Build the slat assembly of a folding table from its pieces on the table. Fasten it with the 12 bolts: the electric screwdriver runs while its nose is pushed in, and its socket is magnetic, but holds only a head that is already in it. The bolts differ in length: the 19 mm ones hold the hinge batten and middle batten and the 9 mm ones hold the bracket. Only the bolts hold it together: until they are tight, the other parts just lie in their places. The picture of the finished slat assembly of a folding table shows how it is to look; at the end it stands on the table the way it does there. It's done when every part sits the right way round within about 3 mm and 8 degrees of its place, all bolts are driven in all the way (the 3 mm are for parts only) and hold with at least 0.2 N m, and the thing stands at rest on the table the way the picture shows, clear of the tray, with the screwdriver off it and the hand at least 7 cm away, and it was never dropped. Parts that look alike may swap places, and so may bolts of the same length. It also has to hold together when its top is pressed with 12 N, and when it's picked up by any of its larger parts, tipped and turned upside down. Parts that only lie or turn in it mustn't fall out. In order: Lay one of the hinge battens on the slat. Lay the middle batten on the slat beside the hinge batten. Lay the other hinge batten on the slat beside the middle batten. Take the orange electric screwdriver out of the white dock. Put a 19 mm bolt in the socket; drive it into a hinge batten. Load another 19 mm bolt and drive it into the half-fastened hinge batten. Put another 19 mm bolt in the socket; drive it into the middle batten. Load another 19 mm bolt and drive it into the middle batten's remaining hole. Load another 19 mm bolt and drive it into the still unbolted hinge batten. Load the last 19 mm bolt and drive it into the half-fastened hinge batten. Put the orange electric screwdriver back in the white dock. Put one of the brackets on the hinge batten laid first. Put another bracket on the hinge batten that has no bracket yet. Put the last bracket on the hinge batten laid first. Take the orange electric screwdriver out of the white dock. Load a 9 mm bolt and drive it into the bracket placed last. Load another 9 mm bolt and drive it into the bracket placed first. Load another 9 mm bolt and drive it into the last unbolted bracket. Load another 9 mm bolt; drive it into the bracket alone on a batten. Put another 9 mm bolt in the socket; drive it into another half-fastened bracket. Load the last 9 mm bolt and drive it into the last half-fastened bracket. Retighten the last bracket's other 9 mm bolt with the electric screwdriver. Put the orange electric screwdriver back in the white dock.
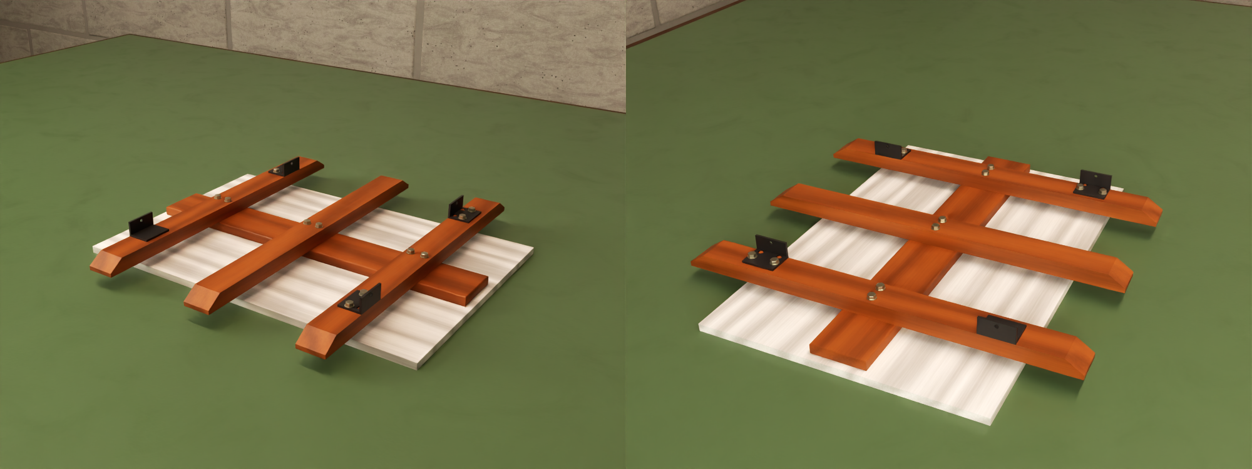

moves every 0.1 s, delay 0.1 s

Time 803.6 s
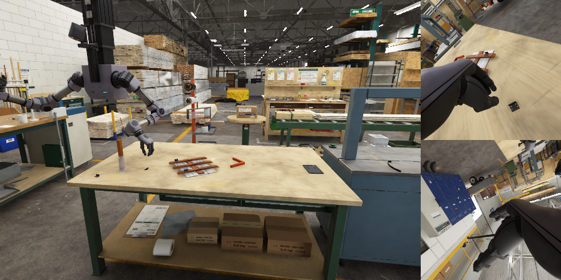C515 R163497616505460408596526494096t515488623i526602626m505606625r484606622l460603603e169546722 L388623636500600500404500530012t515467625i522440625m505439626r489460566l473463559e394563720

hold
hold
hold
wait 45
L499505500
L498517499500501500500
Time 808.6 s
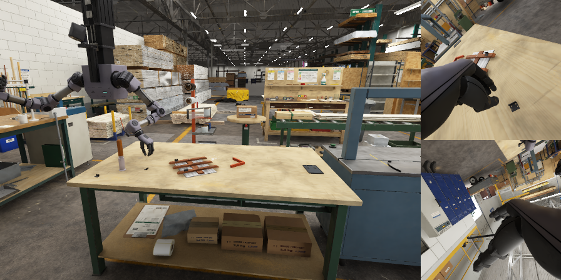C515 R163497616505460408596526493096t515488623i526602626m505606625r484606622l460603603e169546722 L388623636500600500405500530012t515467625i522440625m505439626r489460566l473463559e394563720

L497531498
L496541497500502500500
L496543496
L498536497500501500500
L499525498
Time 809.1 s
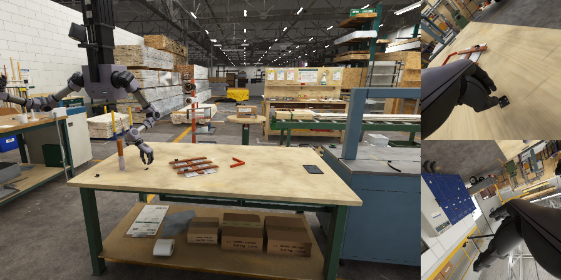C515 R163497616505460408596527493096t515488623i526602626m505606625r484606622l460603603e169546722 L387642635500600500405500532012t515467625i522440625m505439626r489460566l473463559e382571719

L500517499
L500511500
L500505500
hold
L500500500
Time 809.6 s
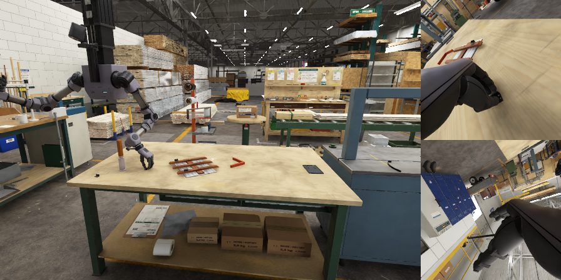C515 R163497616505460408596526493096t515488623i526602626m505606625r484606622l460603603e169546722 L387647635500600500405500532012t515467625i522440625m505439626r489460566l473463559e379572719

hold
hold
hold
L500501500
L500502500
hold
L500501500
L500500500
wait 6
L501499500
hold
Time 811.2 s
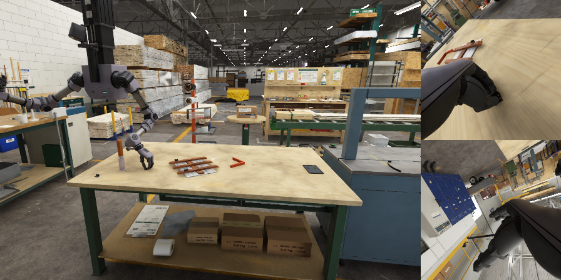C515 R163497616505460408596526494096t515488623i526602626m505606625r484606622l460603603e169546722 L387648635500600500405500532012t515467625i522440625m505439626r489460566l473463559e379572718

L500499500
Lt500496500i500503500m500504500
Lt500494500i500505500m500506500
Li500505500
Lt500495500i499506500m500506500
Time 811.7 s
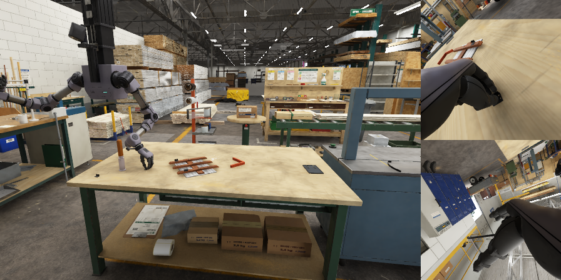C515 R163497616505460408596526493096t515488623i526602626m505606625r484606622l460603603e169546722 L387647635500600500405500532004t515463625i521443626m505444626r489460566l473463559e379572719

Lt500495500i499505500m500505500
Lt500497499i500502499m500502499
Lt501492497i500503498m500503497r500500498l500500498
Lt501488495i500505497m500505496r500500497
Ll500500497
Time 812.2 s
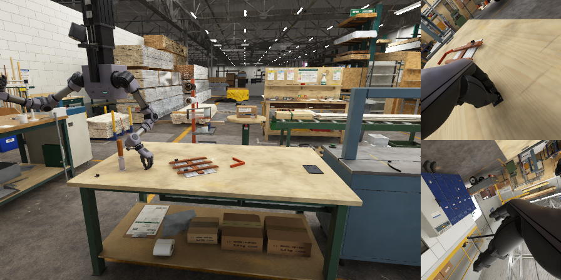C515 R163497616505460408596526493096t515488623i526602626m505606625r484606622l460603603e169546722 L387647635500600500405500532000t515459624i521446625m505447625r489460565l473463558e379572719

Lt501489496i499507498r500500497
Lm500505498r500500497l500500498
Ll500500498
Lr500500497l500500498
Ll500500498
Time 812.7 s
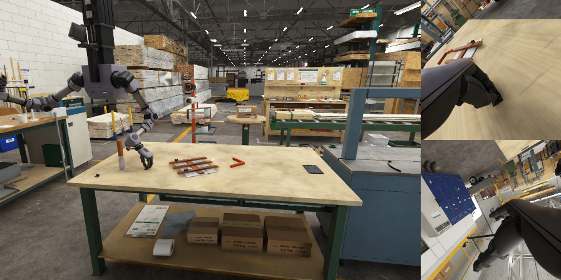C515 R163497616505460408596526494096t515488623i526602626m505606625r484606622l460603603e169546722 L387647635500600500405500532000t515459624i521446626m505447625r489460561l473462555e379572719

Lr500499497l500499498
Ll500499498
Lr500499498l500499498
Lr500499498
Lr500499499l500499499
Lr500498499
Ll500499499
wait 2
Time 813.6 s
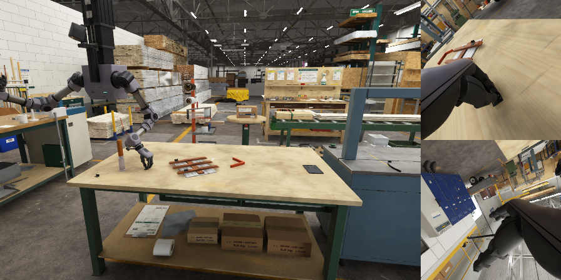C515 R163497616505460408596526494096t515488623i526602626m505606625r484606622l460603603e169546722 L387647635500600500405500532000t515459624i521446626m505447625r488457556l472460551e379572719

Ll500499500
hold
Li499507497
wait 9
Lm500504498
hold
hold
hold
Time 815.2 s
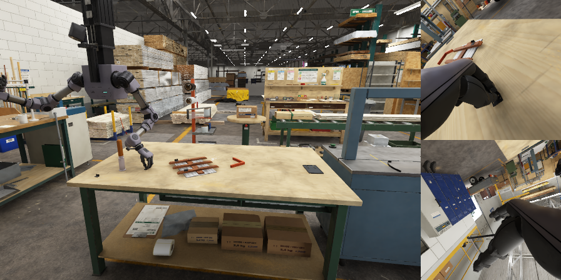C515 R163497616505460408596526493096t515488623i526602626m505606625r484606622l460603603e169546722 L387647635500600500405500532000t515459624i521447625m505447625r488457556l472459551e379572719

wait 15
L501496500
L502488501
L505477502
L506468503
L507466503
L506472502
